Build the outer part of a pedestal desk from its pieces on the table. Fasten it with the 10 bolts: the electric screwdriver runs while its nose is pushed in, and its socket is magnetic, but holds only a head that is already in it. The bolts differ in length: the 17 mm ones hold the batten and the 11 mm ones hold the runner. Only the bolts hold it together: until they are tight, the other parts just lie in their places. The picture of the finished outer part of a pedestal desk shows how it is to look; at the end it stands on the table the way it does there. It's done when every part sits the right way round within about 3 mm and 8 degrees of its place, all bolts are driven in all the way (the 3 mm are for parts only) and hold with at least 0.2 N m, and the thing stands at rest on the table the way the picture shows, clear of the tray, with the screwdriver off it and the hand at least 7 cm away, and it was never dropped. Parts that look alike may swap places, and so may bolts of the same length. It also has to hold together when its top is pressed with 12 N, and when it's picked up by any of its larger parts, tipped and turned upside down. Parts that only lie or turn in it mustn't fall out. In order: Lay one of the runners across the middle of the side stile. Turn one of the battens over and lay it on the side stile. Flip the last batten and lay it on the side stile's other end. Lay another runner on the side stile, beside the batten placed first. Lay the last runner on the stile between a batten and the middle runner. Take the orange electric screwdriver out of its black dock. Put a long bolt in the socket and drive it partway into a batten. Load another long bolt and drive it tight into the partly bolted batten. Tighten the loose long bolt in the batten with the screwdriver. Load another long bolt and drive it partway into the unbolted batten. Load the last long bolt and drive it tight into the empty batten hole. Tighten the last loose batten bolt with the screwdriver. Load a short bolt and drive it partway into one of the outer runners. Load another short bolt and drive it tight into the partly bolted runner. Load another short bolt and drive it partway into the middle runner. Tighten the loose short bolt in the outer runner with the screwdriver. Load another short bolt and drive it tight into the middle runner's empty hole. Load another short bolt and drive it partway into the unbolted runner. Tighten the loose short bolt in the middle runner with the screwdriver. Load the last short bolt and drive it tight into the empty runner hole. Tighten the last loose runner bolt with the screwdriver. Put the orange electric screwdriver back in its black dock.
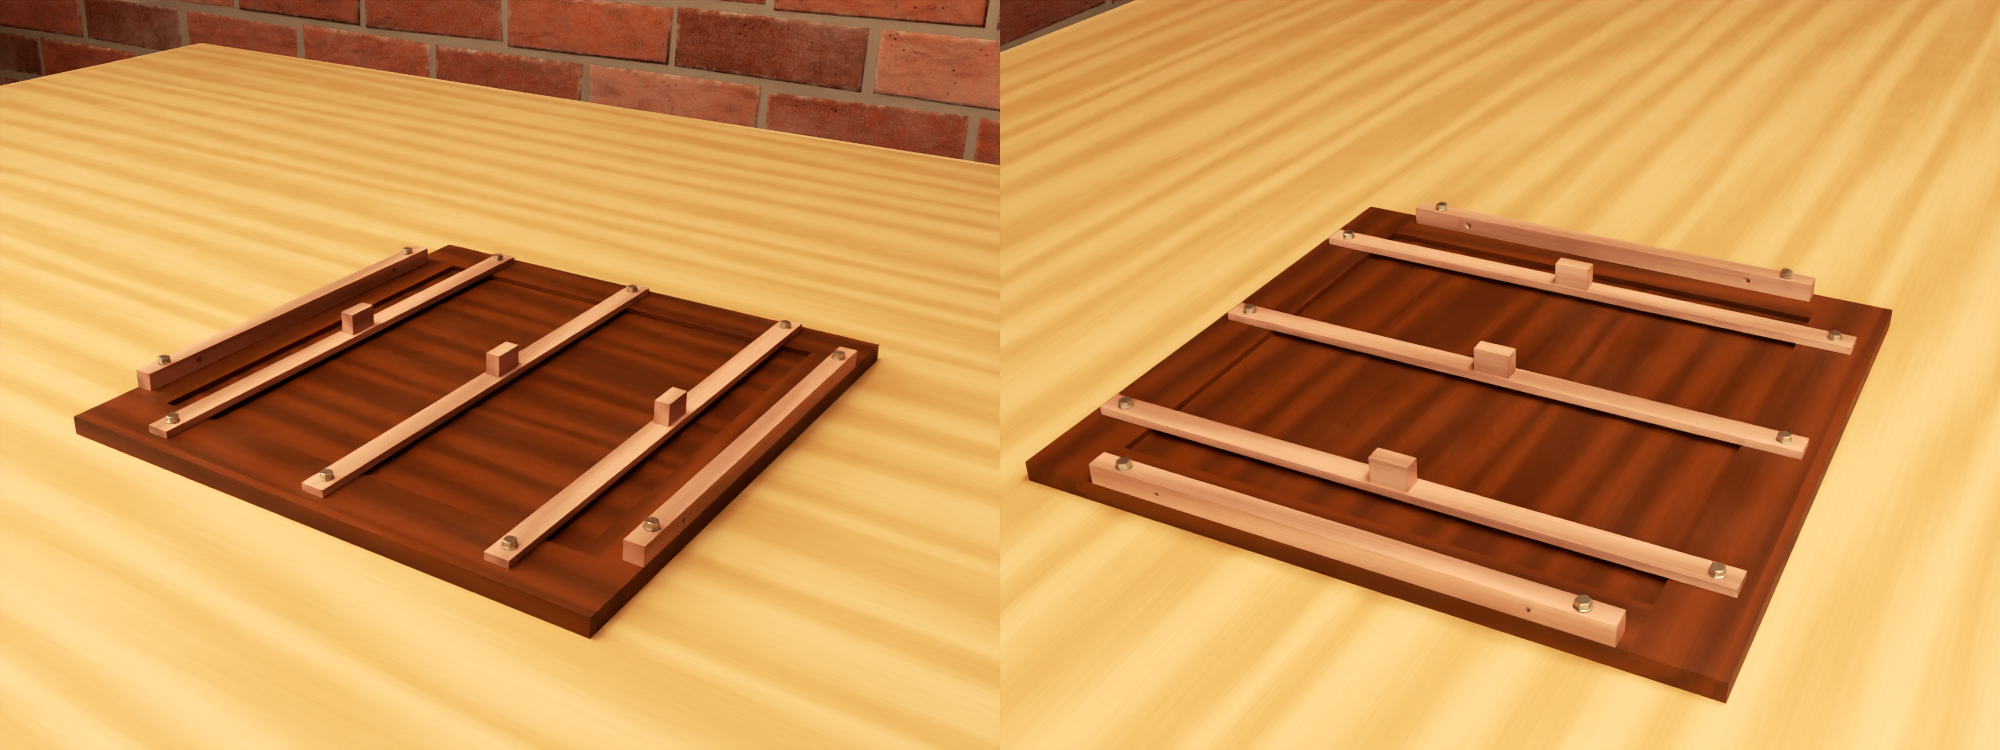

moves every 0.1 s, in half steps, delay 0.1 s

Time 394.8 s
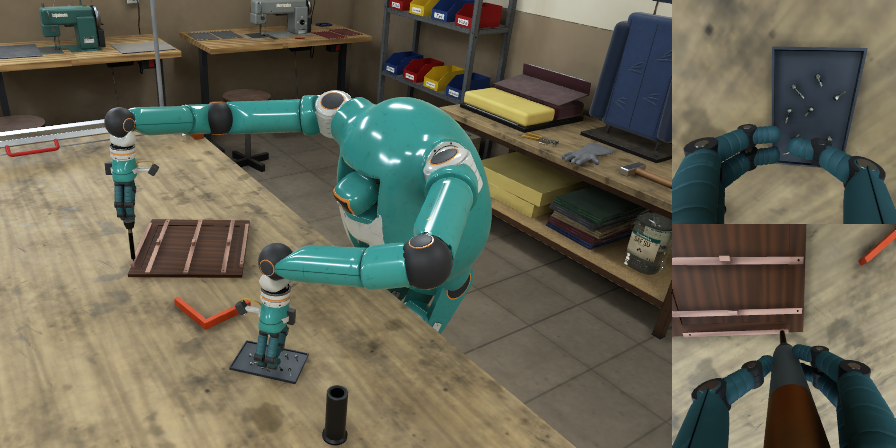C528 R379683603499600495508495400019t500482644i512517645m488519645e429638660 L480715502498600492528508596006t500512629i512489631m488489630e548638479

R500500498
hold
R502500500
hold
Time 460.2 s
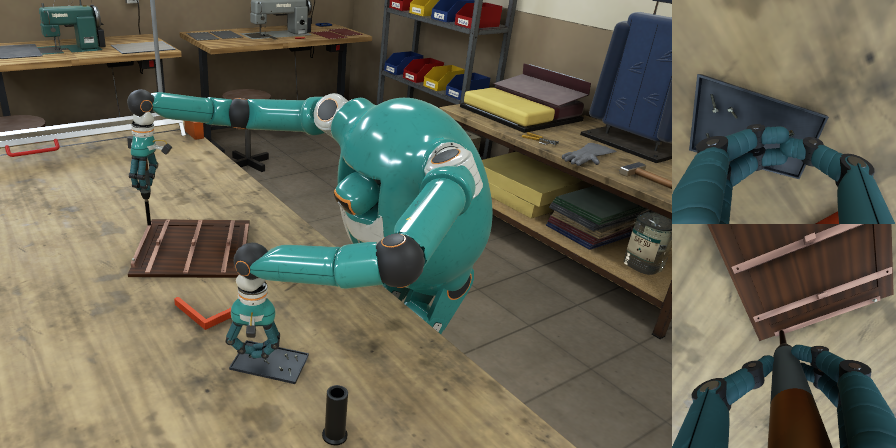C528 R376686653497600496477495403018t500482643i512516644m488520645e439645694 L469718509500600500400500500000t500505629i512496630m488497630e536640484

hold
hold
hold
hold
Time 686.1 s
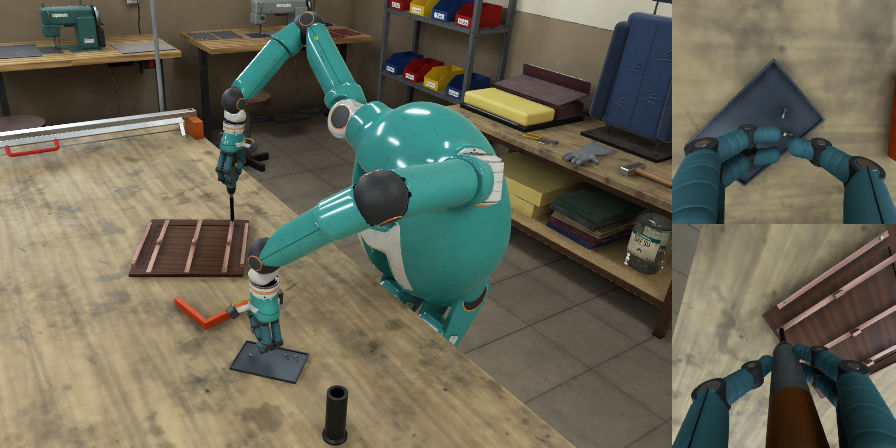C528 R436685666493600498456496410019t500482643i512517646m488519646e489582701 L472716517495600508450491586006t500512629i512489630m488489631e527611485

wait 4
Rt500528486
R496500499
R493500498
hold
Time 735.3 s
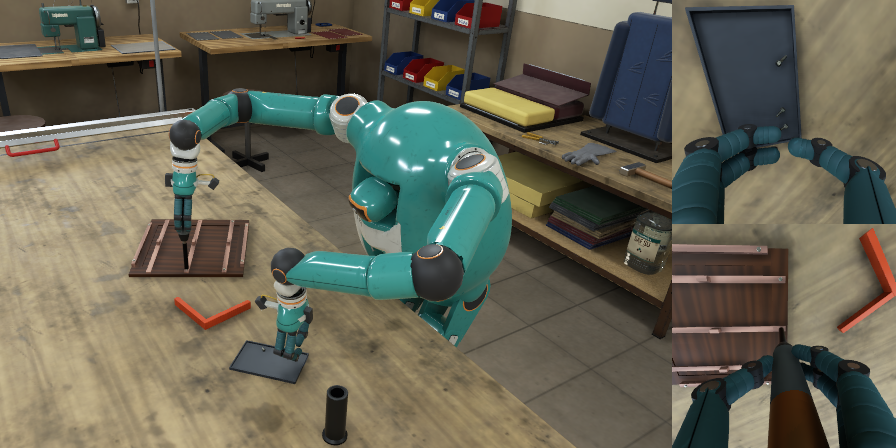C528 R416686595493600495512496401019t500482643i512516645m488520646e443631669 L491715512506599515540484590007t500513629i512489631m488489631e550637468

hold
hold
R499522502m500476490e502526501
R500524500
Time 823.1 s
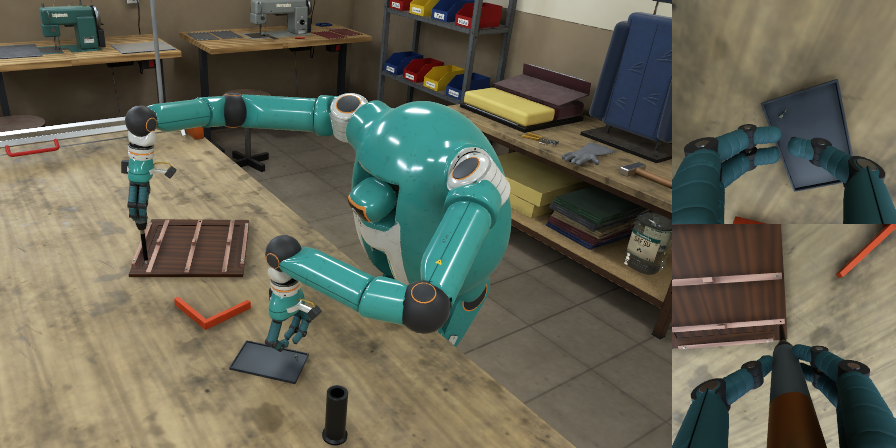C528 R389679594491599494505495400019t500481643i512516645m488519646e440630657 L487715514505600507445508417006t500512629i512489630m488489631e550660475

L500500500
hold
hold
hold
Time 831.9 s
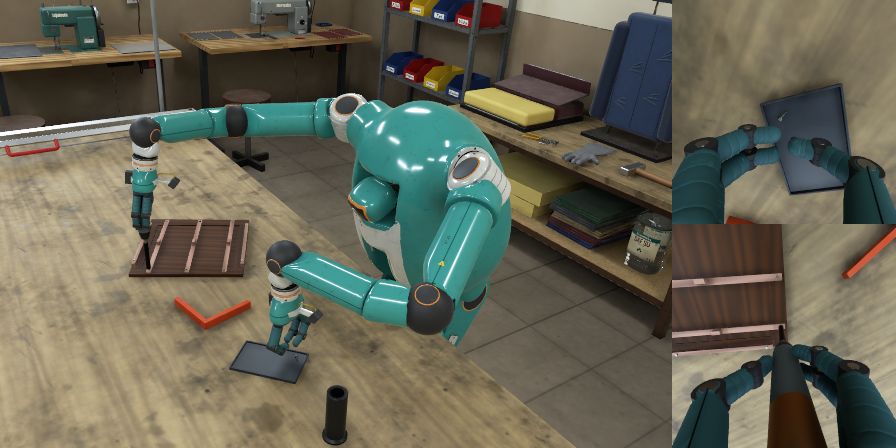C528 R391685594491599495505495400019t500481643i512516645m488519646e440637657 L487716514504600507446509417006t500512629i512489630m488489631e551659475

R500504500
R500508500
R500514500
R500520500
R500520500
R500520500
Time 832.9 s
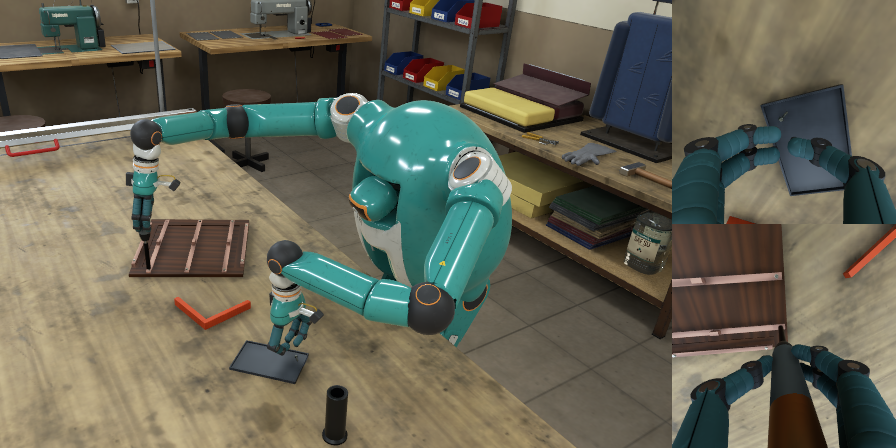C528 R391686594490599494505495400019t500481643i512516645m488519645e440638657 L487716514504600507446509417006t500512629i512489630m488489631e551659475

hold
R500524500e502524500
R500526500
hold
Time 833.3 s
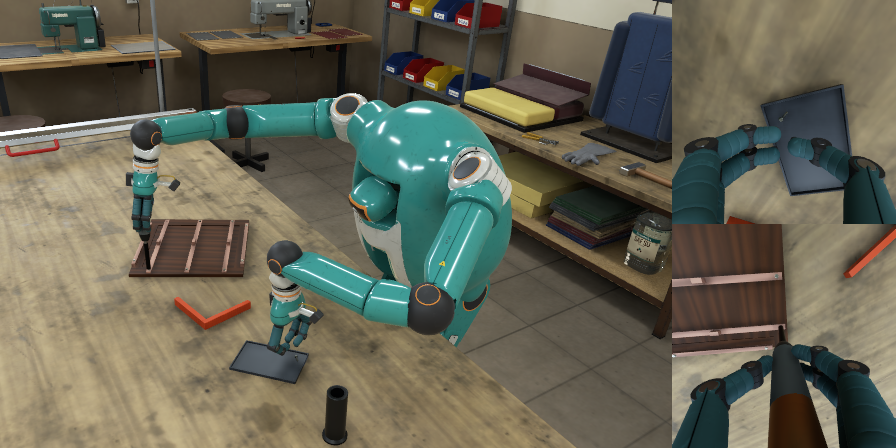C528 R391686594490599494505495400019t500481643i512516645m488519645e440640656 L488716515504600507446509417006t500512629i512489630m488489631e551660475

Ri500479491
R500528502
hold
hold
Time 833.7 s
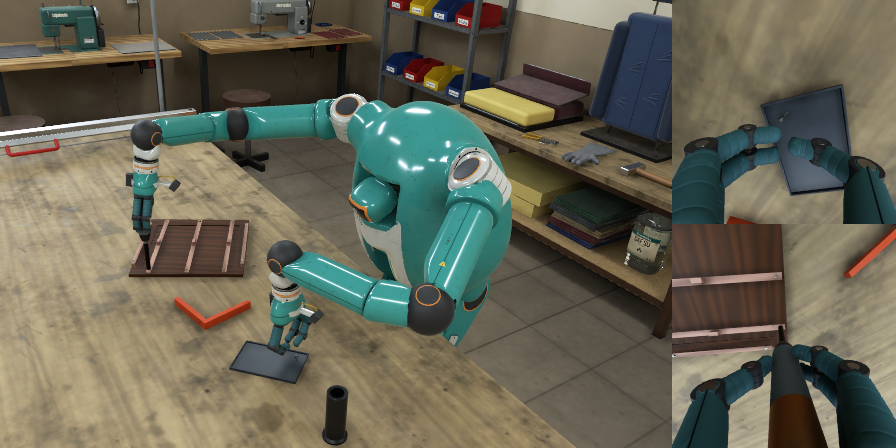C528 R391687594490599494505495400019t500481643i512516645m488519645e441640657 L488716514504600507446508417006t500512629i512489630m488489631e550660475

R498528500
R498530500
hold
hold
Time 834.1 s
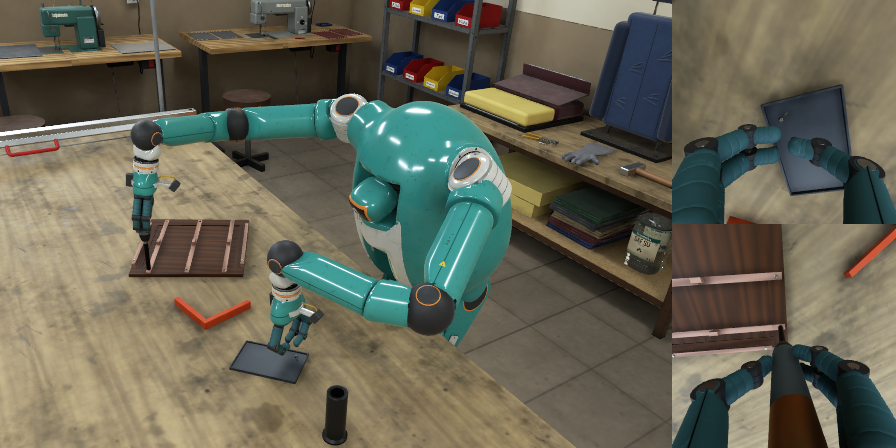C528 R391687594490599494505495400019t500481643i512516645m488519645e440640656 L488716514504600507446508417006t500512629i512489630m488489631e550660475

hold
hold
hold
R500522502
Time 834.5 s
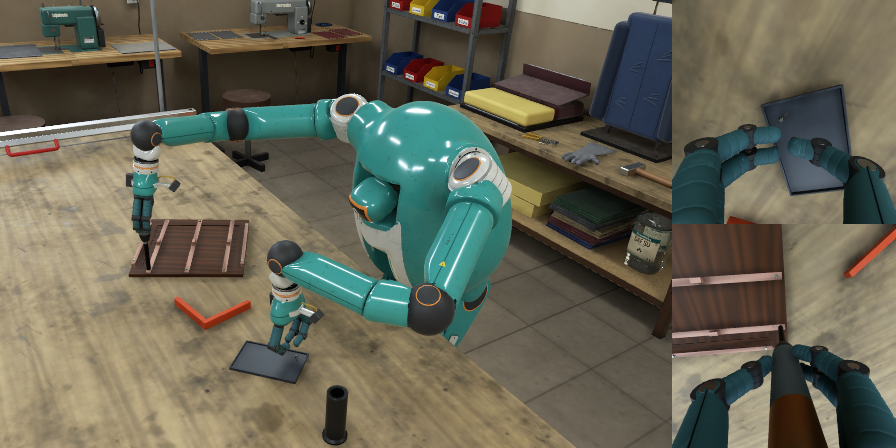C528 R391687594490599494505495400019t500481643i512516645m488519645e440640656 L488716515504600507446508417006t500512629i512489630m488489631e550660475

R500508502500500498500
R496498509497500495500
R489498521487500489500
R485506531478500485500
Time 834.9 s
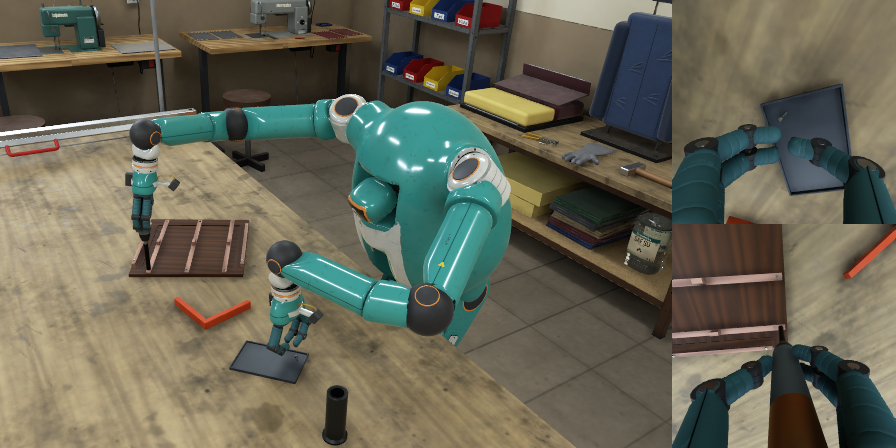C528 R391686594492599494505494400019t500482643i512516645m488519645e440640657 L487716514504600507446509417006t500512629i512489630m488489631e550660475

R482508535473500484500
R482512535473500482500
R480514536473500482500m500477490
R482516533475500484500
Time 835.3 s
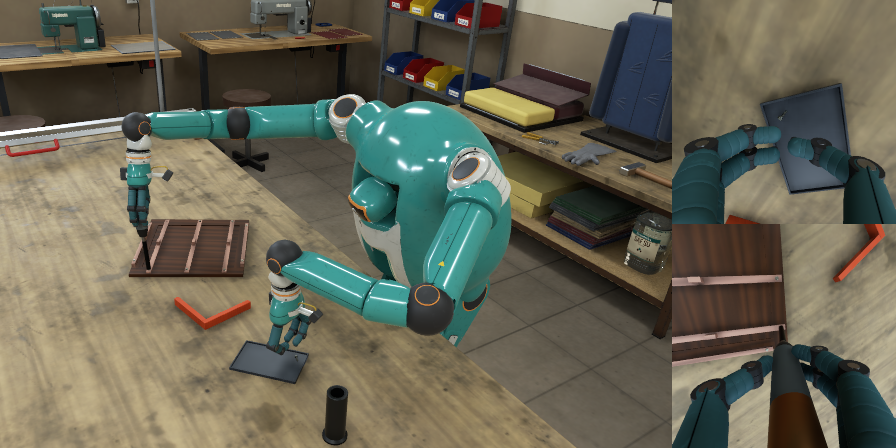C528 R387687601503597475504475403019t500482643i512516645m488519646e442641663 L487715514504600507446508417006t500512629i512489630m488489631e550660475

R486516526480500484500
R490510519487498489500
R495498512495498495500
R497486505
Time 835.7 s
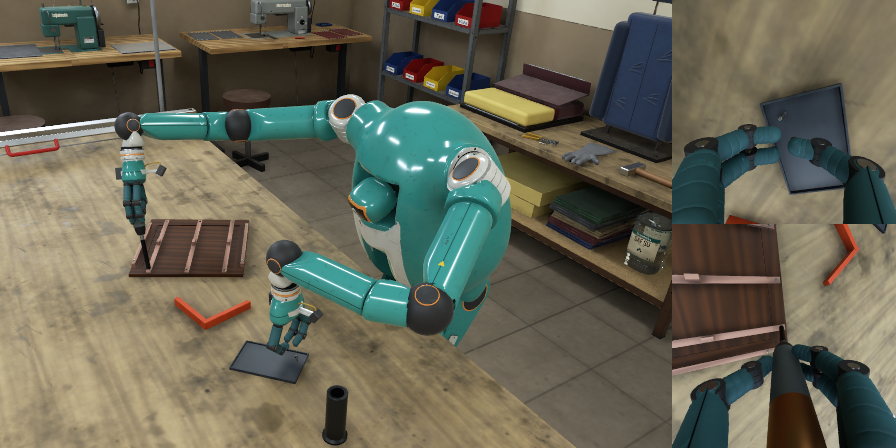C528 R384688606513591460501460408019t500482643i512516645m488519646e443643663 L487716514504600507446508417006t500512629i512489630m488489631e550660475

R499476502
R510470498505500503500
R528466489512498505500
R552470479519498510500
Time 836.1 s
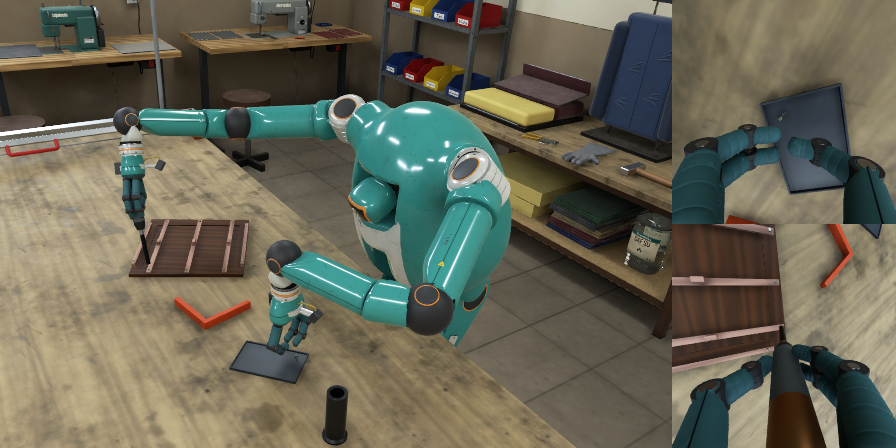C528 R384684607512591461501461408019t500481643i512516645m488519646e442641664 L487716514504600507446508417006t500512629i512489630m488489631e550660475

R579482468525496516500
R594492462530496519500e507486527
R596496462530496519500 Le498494499
R582496467527494516500
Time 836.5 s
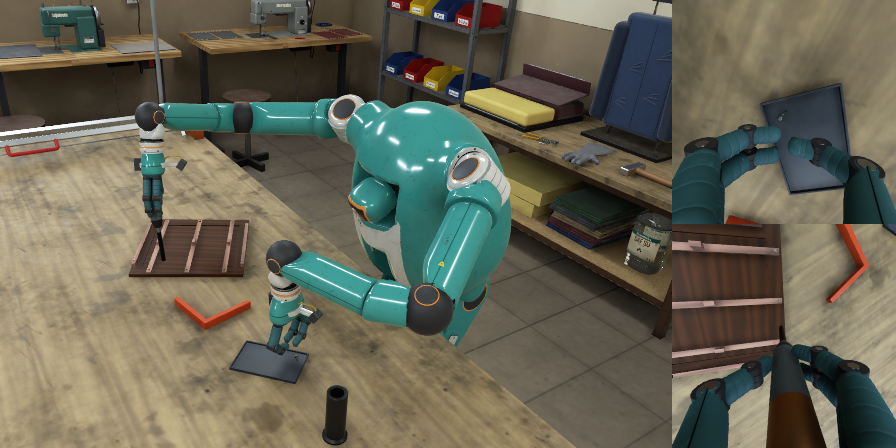C528 R400680601502598479507479403019t500481643i512516645m488519646e444639670 L487716514504600507446509417006t500512629i512489630m488489631e550660475

R562498476519496510500
R538500486512498505500
R516498496
hold
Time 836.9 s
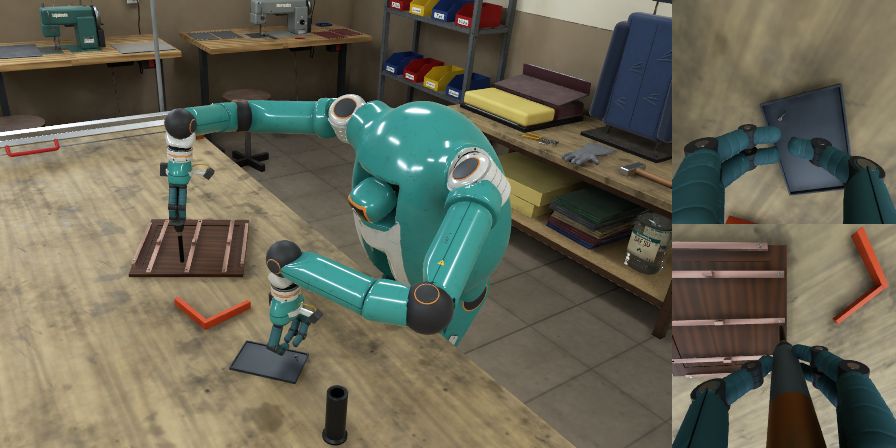C528 R414680596492600494511495401019t500482643i512516645m488519646e443638668 L487716514504600507446509417006t500512629i512489630m488489631e550659475

hold
hold
hold
hold
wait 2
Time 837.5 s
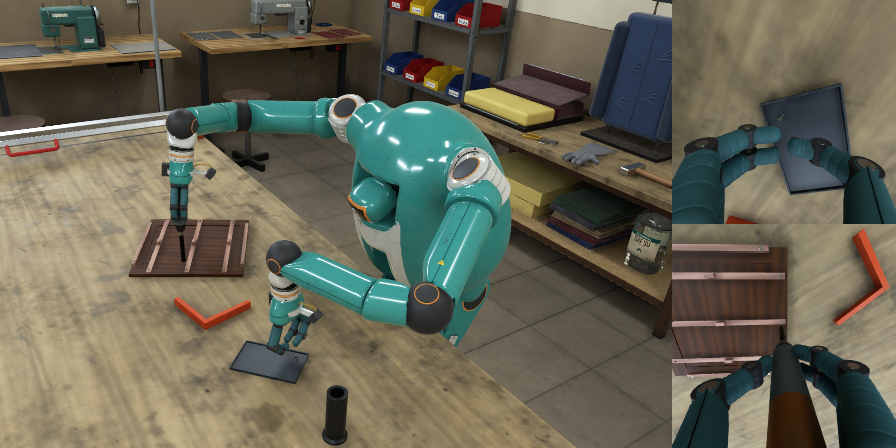C528 R414680596493600494511495401019t500482643i512516645m488519646e443638668 L487716514504600507446509417006t500512629i512489630m488489631e550659475

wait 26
R506504499
R512512497
R510518498
R504518499
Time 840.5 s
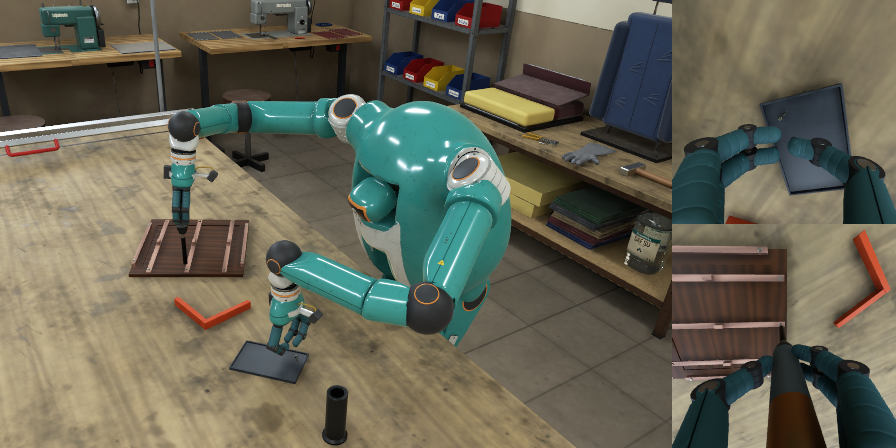C528 R415682596493600494511495401019t500482643i512516645m488519646e443639668 L487716514504600507446509417006t500512629i512489630m488489631e550659475

R502512500
R500504500
hold
hold
hold
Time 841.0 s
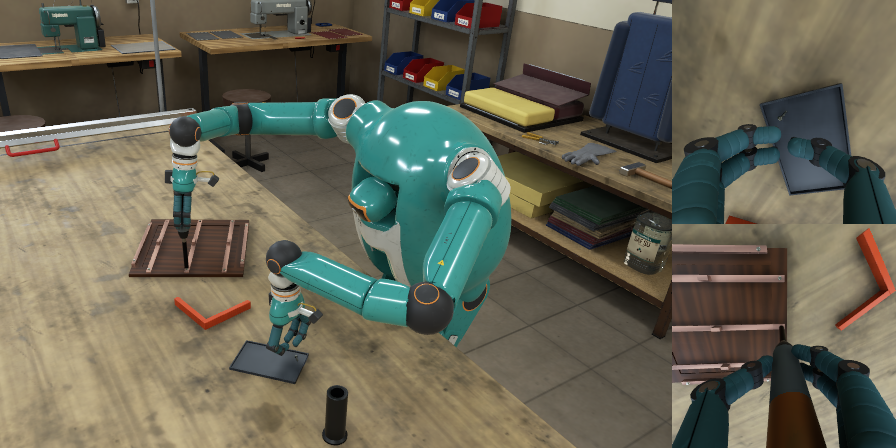C528 R415684596493600494511495401019t500482643i512516645m488519646e443640668 L487716514504600507446509417006t500512629i512489630m488489631e550659475

hold
R500500500
R500506502
R502510501i500478490
R502512501
R500514500
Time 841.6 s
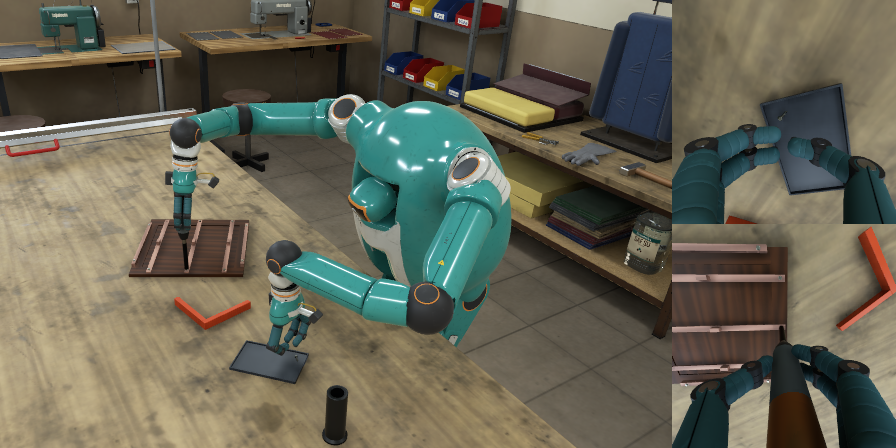C528 R416685596492600494511495401019t500482643i512516645m488519645e444640669 L487716514504600507446508417006t500512629i512489630m488489631e550659475

R500518500
R500520500
R502520500
R504524499t500527487
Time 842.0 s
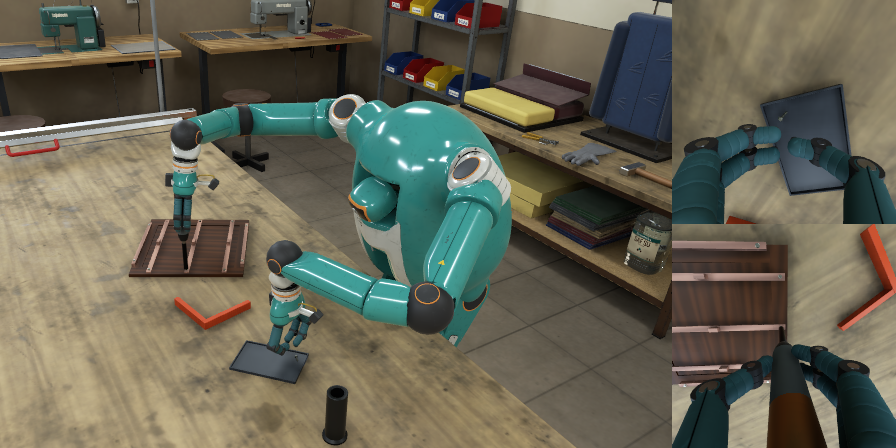C528 R415686596492599494511495401019t500481643i512516645m488519645e444641669 L487716514504600507446509417006t500512629i512489630m488489631e550659475

R504526501i500479491m500478491
R500526502
R499522502
R499524502
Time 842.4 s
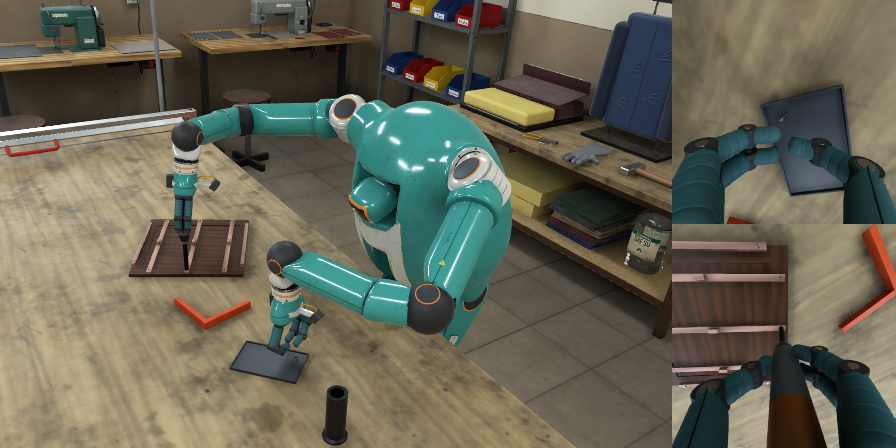C528 R416687596492599494511495401019t500481643i512516645m488519645e444641669 L487716514504600507446509417006t500512629i512489630m488489631e550659475

R498526500
hold
hold
hold
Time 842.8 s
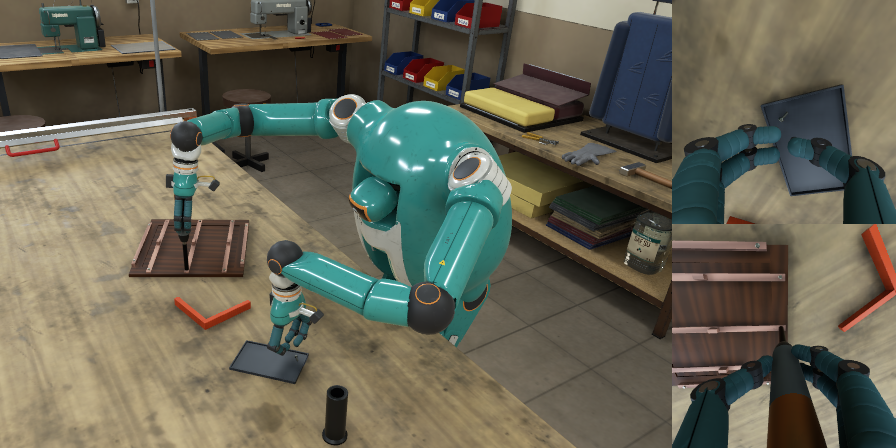C528 R415687596492600494511495401019t500481643i512516645m488519645e444641669 L488716515504600507446509417006t500512629i512489630m488489631e550659475

R500524500
hold
R500526500e506530499
hold
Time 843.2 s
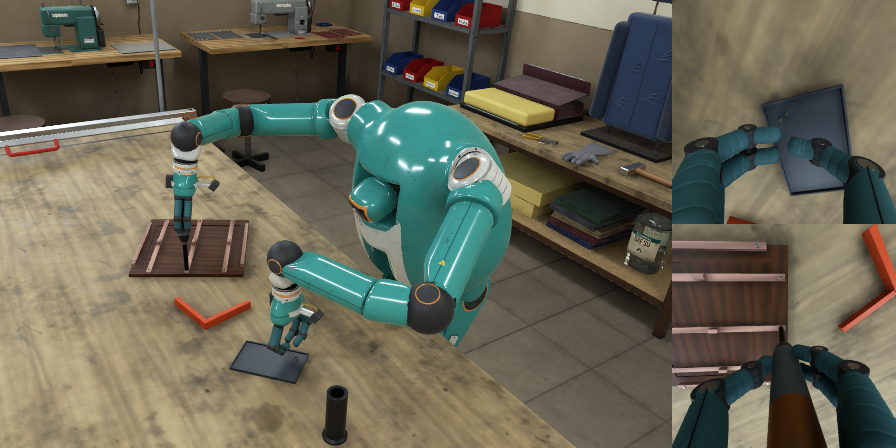C528 R415687596492600494511495401019t500481643i512516645m488519645e444643669 L487716514504600507446508417006t500512629i512489630m488489631e550659475

Rt500527486
hold
hold
hold
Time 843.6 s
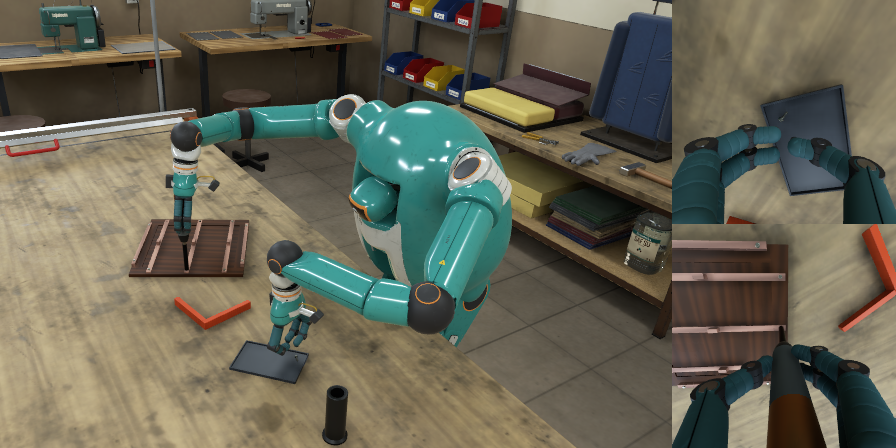C528 R415687596492600494511495401019t500481643i512516645m488519645e444644668 L487716514504600507446508417006t500512629i512489630m488489631e550659475

hold
R502528500
hold
hold
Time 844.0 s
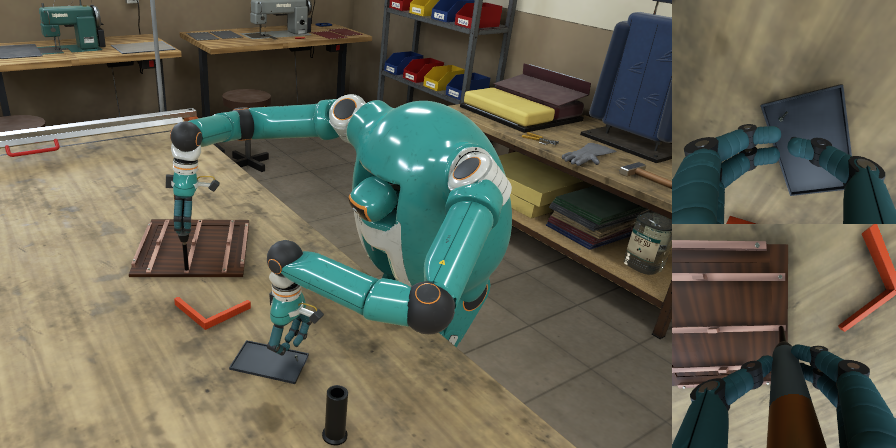C528 R415687596492600494511495401019t500481643i512516645m488519645e444644668 L487716515504600507446508417006t500512629i512489630m488489631e550659475

hold
hold
hold
hold
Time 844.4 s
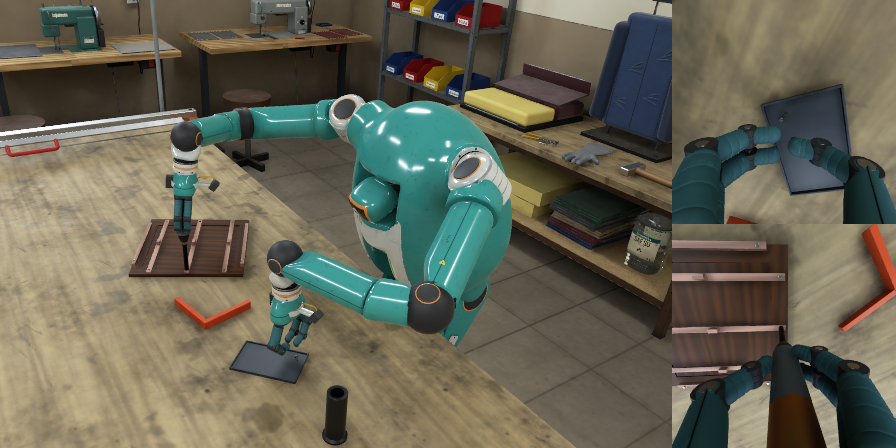C528 R415687596492600494511495401019t500481643i512516645m488519645e444644668 L487716515504600507446508417006t500512629i512489630m488489631e550659475

hold
hold
hold
L502504500
L504508499
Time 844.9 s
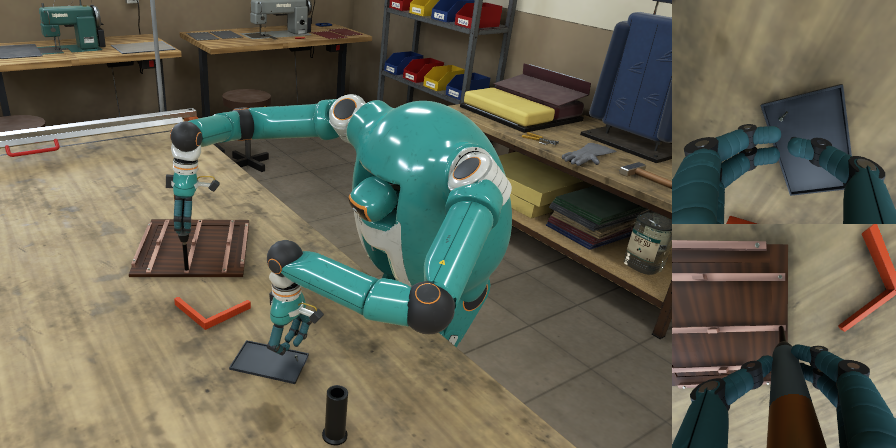C528 R415687596492600494511495401019t500481643i512516645m488519645e444644668 L488716515504600507446508417006t500512629i512489630m488489631e550659475

L506510499500498498500
L505508497
L505508497
L504510499
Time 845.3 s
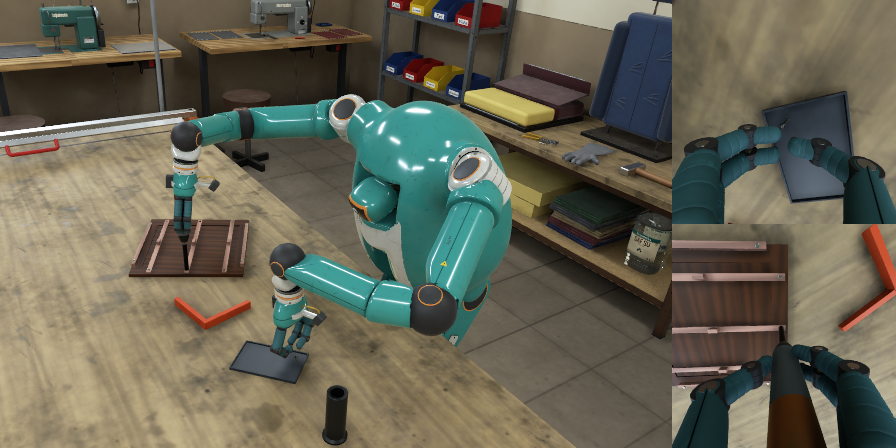C528 R415687596492600494511495401019t500481643i512516645m488519645e444644668 L489717514505600507446509416006t500512629i512489630m488489631e552659474

L504510499500498500500
L503510497
L503508497
L501508498
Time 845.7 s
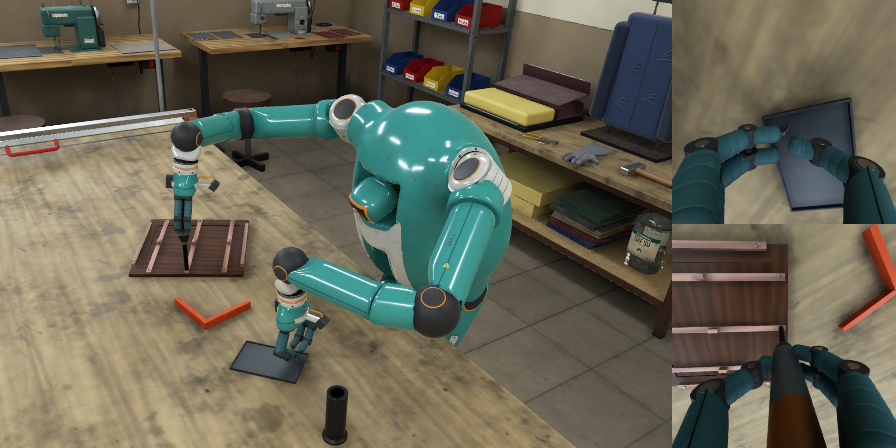C528 R415687596492599494511495401019t500481643i512516645m488519645e444644668 L491720514505600507447508416006t500512629i512489630m488489631e553660474

L500510498
L498510499
L498510500
L498510500
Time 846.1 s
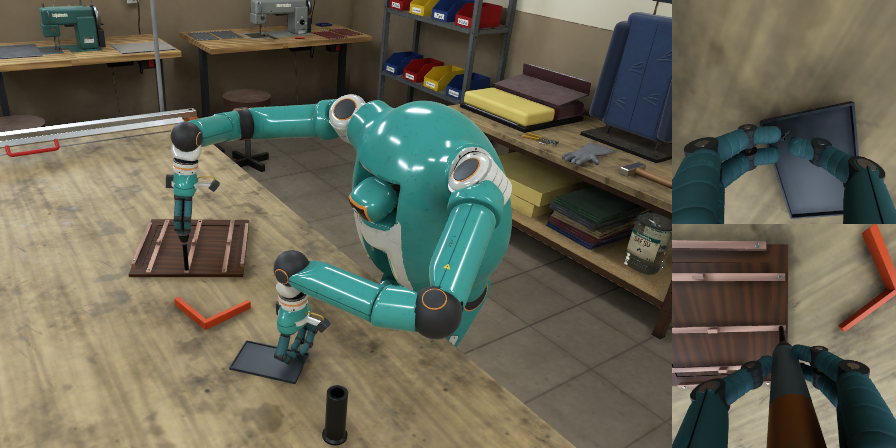C528 R415687596492599494511495401019t500481643i512516645m488519645e444644668 L491721514504600507447508416006t500512629i512489630m488489631e554661474

L498510500
L498508499
L500506498
L498506499
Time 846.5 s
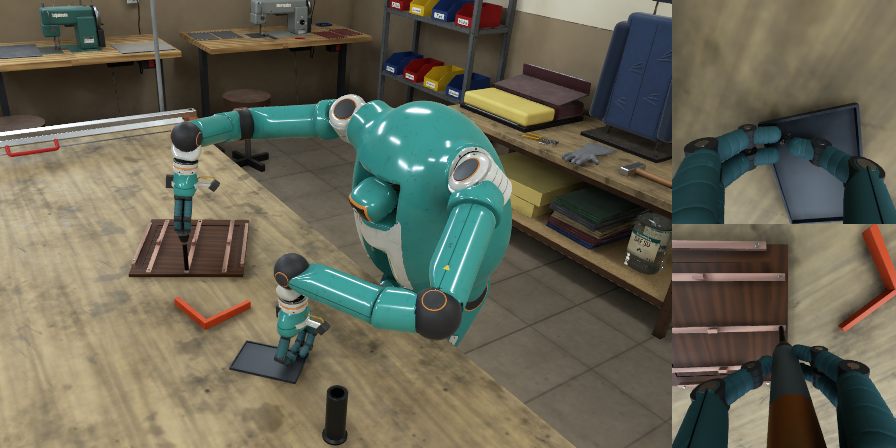C528 R415687596492599494511495401019t500481643i512516645m488519645e444644668 L491723514504600507447508416006t500512629i512489630m488489631e554662474

L498508499
L496508499
L498500500
L498500500m500499501
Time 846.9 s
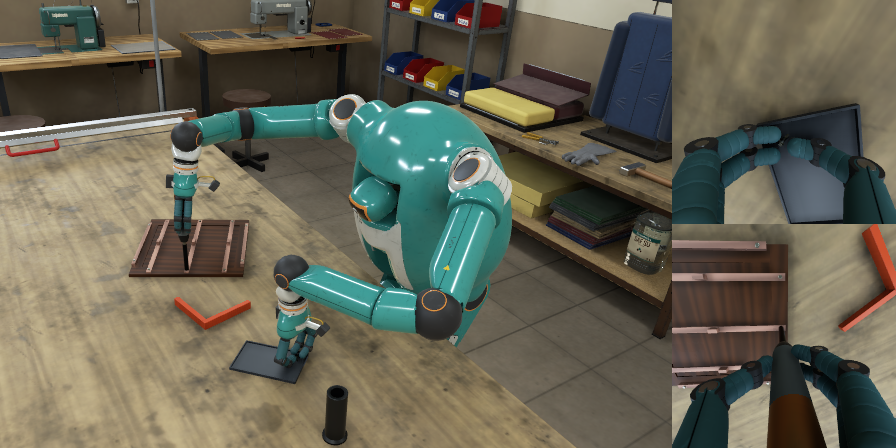C528 R415687596492599494511495401019t500481643i512516645m488519645e444644668 L491723514504600507447509416006t500512629i512489630m488489630e554662474

hold
hold
hold
hold
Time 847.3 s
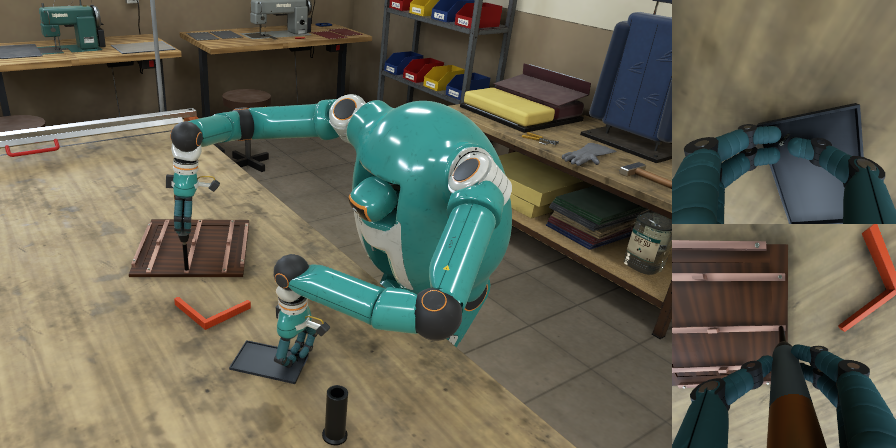C528 R415687596492599494511495401019t500481643i512516645m488519645e444644668 L491723513504600507447508416006t500512629i512489630m488489630e554662474

hold
Lm500499501
Lt500495500i500505500m500504500
hold
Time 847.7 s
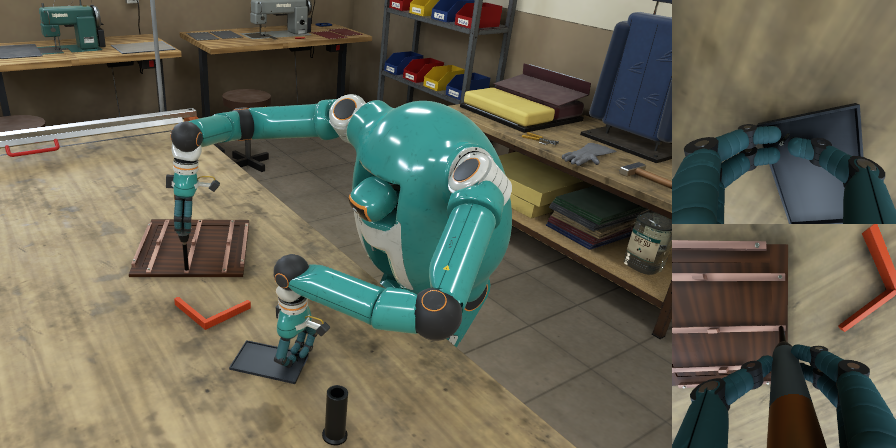C528 R416687596492599494511495401019t500481643i512516645m488519645e444644668 L491723513504600507447508416005t500512629i512490630m488489630e554662474

Lm500505500
Lt500496500i500504500m500505500
Lt500499499i500501499m500501499
Lt500497498i500503499m500502499
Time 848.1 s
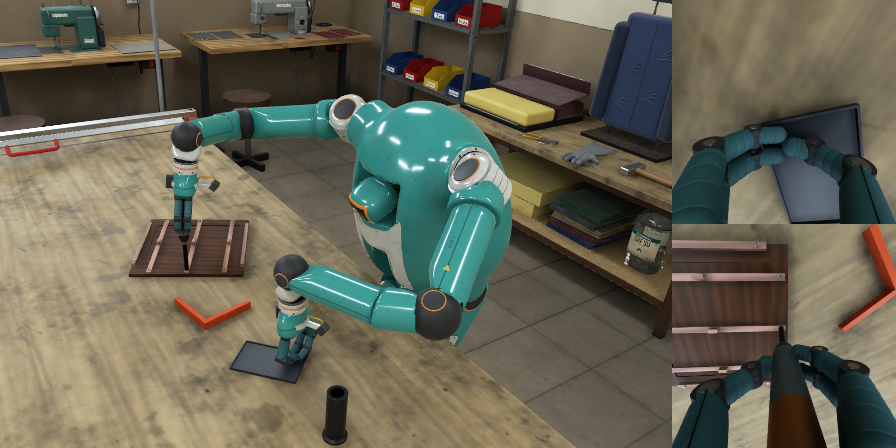C528 R416687596492599494511495401019t500481643i512516645m488519645e444644668 L491723513504600507447508416000t500507629i512494630m488495631e554662474

Lt500496497i500504498m500503498
hold
L498500500t500499500i500501500m500501500
L498496500i500501500m500501500
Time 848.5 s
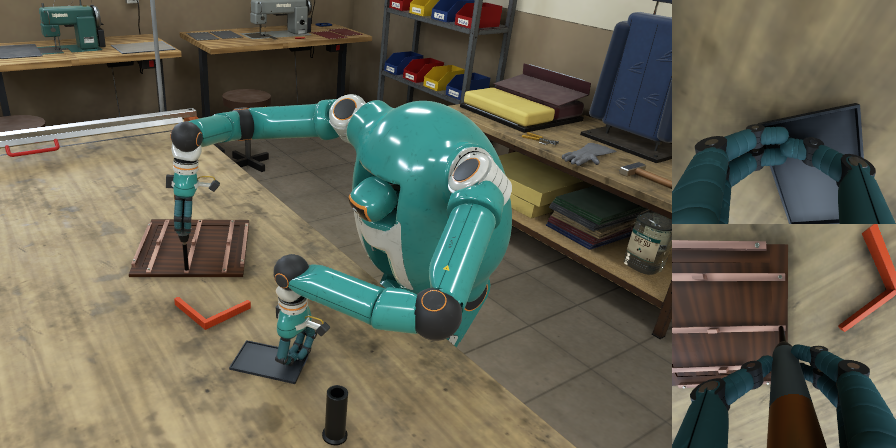C528 R416687596492599494511495401019t500481643i512516645m488519645e444644668 L491723514504600507447508416000t500505628i512496630m488496629e554662474

L498490499
L496486499t500498499
L493480498i500502499
L491476496
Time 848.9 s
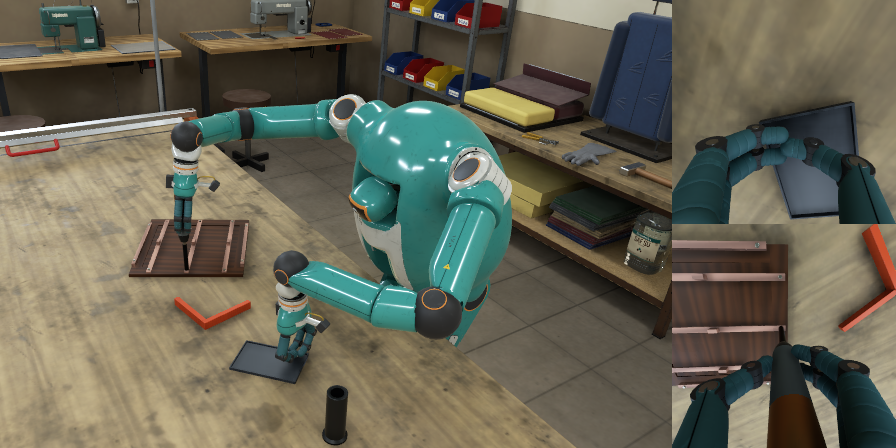C528 R416687596492599494511495401019t500481643i512516645m488519645e444644668 L491721513505600507447508416000t500505629i512496630m488496630e554661474

L490480494
hold
hold
L498502500
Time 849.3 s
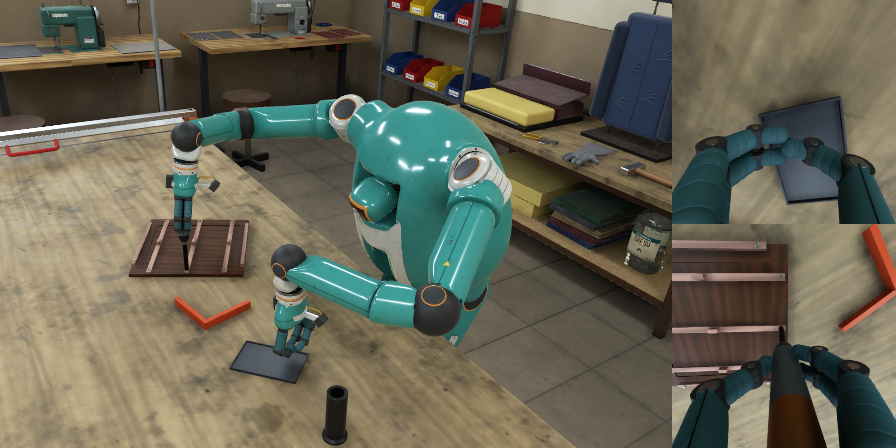C528 R416687596492599494511495401019t500481643i512516645m488519645e444644668 L490717513504600507447508416000t500505629i512496630m488496630e553659474

hold
hold
hold
hold
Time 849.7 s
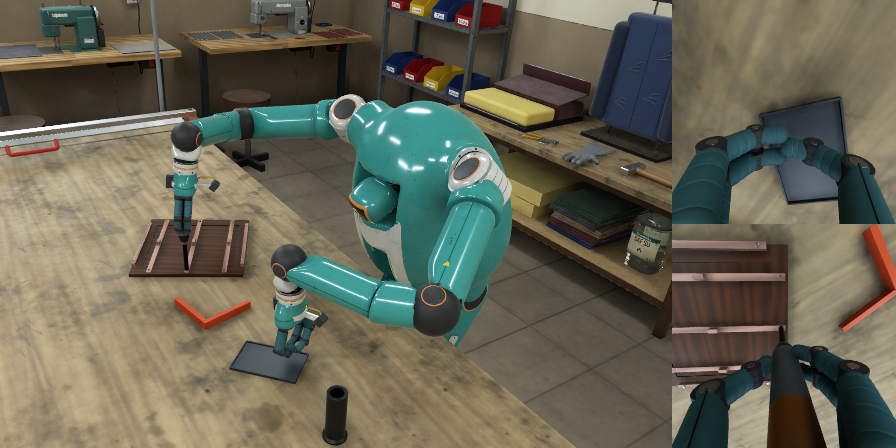C528 R416687596492599494511495401019t500481643i512516645m488519645e444644668 L490717513504600507447508416000t500505629i512496630m488496630e553659474

hold
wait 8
L495506497
L490510494
L488516493
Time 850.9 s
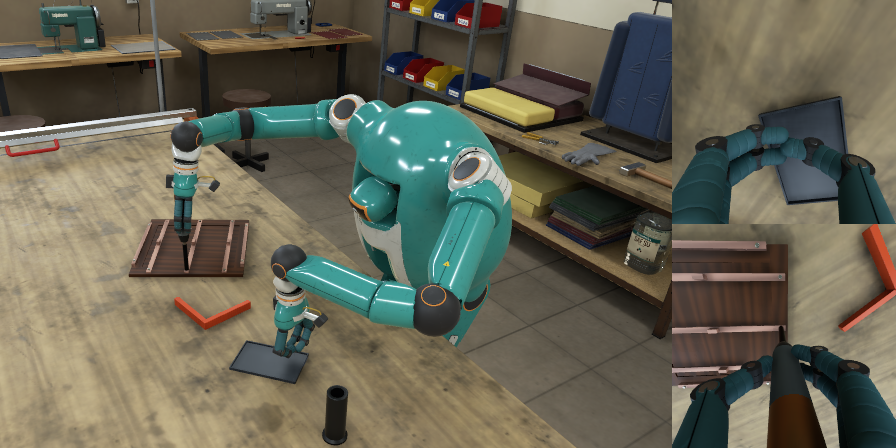C528 R416687596492599494511495401019t500481643i512516645m488519645e444644668 L489718512504600507447508416000t500505629i512496630m488496630e553659474

L485520491
L490522492
L495520495
L498516499t500499500i500501500m500500499
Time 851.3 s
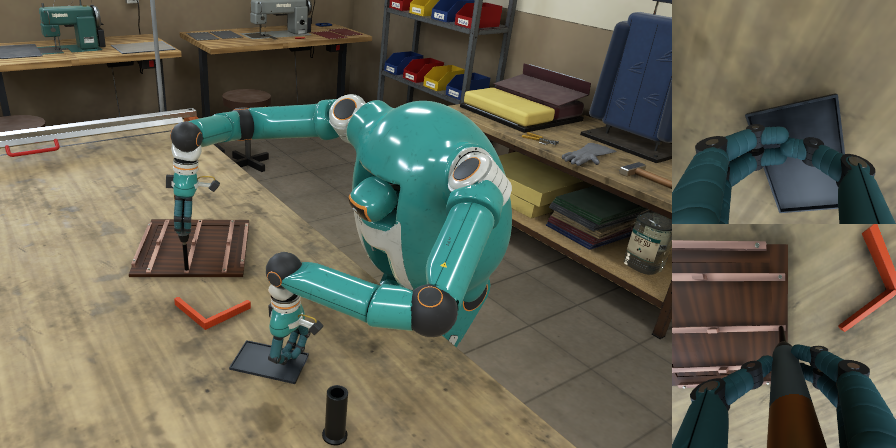C528 R415687596492599494511495401019t500481643i512516645m488519645e444644668 L487721511505600507447509416000t500505629i512496630m488496630e552660475

L498510499t500501500i500498500m500499500
Lt500506501i500494501m500494501
Li500493501
Lt500505501
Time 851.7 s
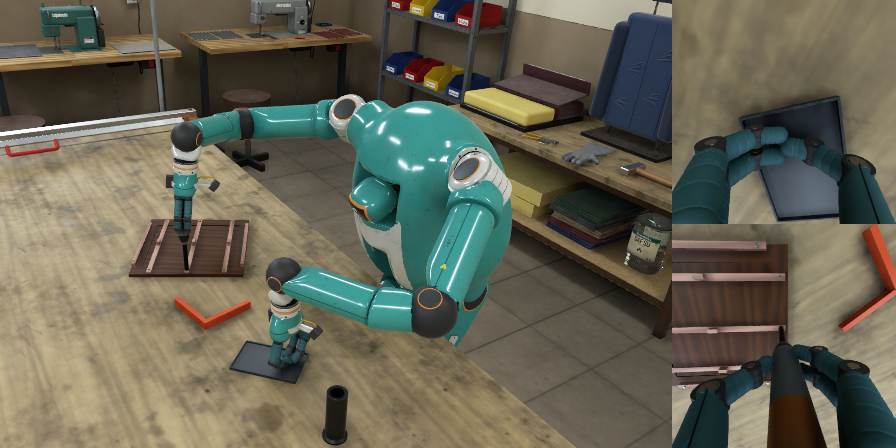C528 R415687596492599494511495401019t500481643i512516645m488519645e444644668 L487723510504600507447508416000t500508629i512493630m488493630e552661475

Li500498500
Lt500502500
L498500500t500502500i500499500m500499500
L498492500t500502500i500499500
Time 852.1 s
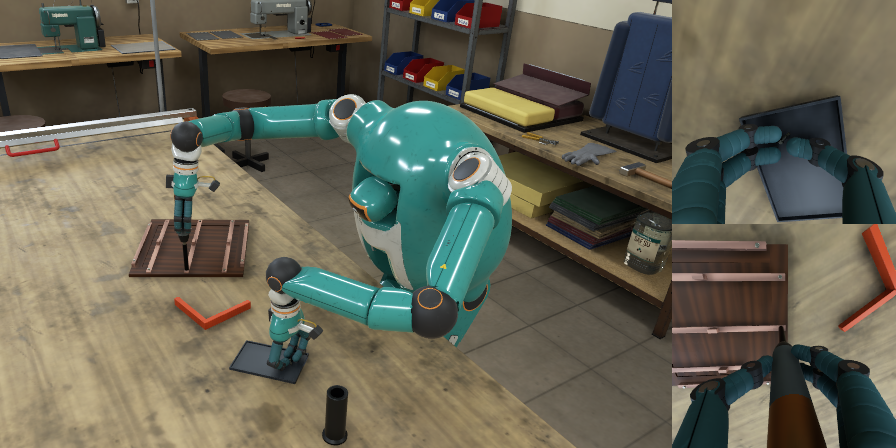C528 R416687596492599494511495401019t500481643i512516645m488519645e444644668 L487723511504600507447508416005t500511629i512489631m488490631e552661475

L498480500t500501500
L496474499
L495474497
L498484499
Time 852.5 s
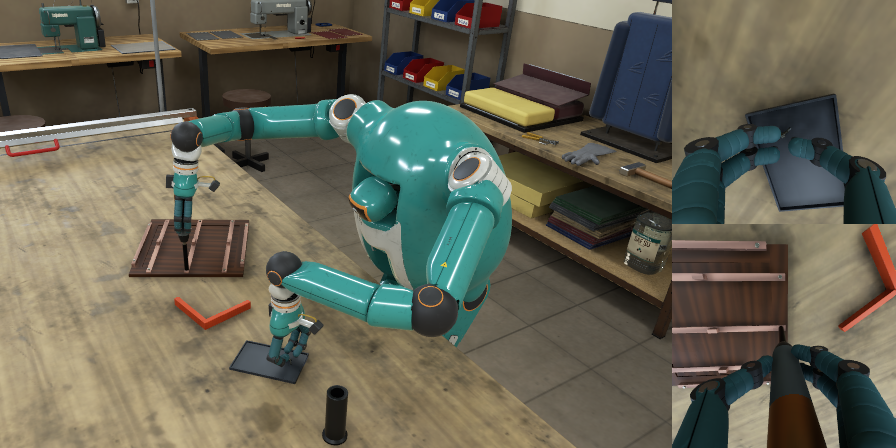C528 R416687596492599494511495401019t500481643i512516645m488519645e444644668 L487719511504600507447508416007t500513629i512489631m488489631e552660474

R500530500
hold
hold
L496502499
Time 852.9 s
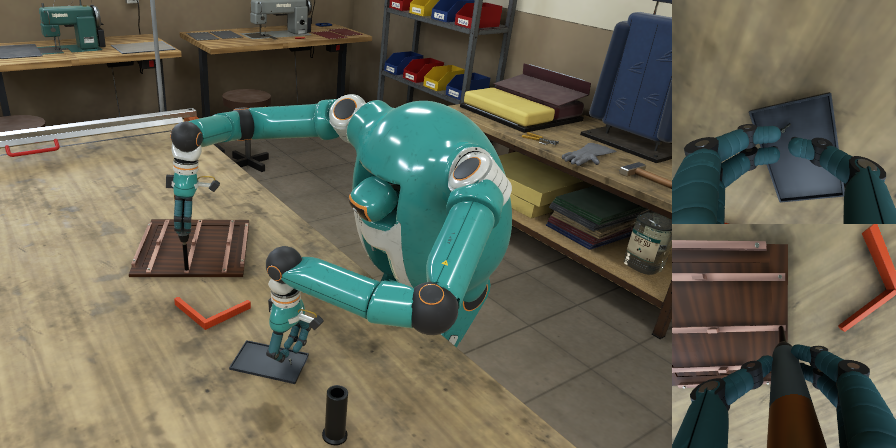C528 R415687596492599494511495401019t500481643i512516645m488519645e444644668 L487717511504600507447508416007t500513629i512489631m488489631e552659474

hold
hold
hold
L498500499500504500500
